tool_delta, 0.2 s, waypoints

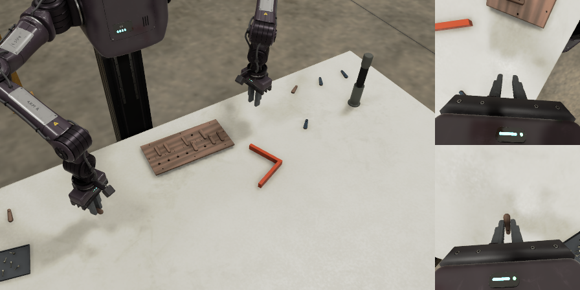R -366 1086 741, 0 100 0, -44 0 -90, 13. L 134 1055 1191, -1 100 0, -65 0 76, 21. Base. Camera 1148, 0 74 68, 100 0 0

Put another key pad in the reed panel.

R515402500500500526487 L500500500
